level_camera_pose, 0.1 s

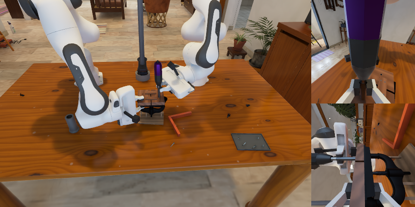R -61 537 670, 89 0 46, 0 100 0, 34. L 28 468 693, -87 18 -46, -47 -5 88, 11. Camera 669, 1 63 78, 100 -1 0
R485634418589500546500600500034 L507617423413518454453495588011

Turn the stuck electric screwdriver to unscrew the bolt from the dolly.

R485634417589501546500600500000 L506617423413517454453495588028
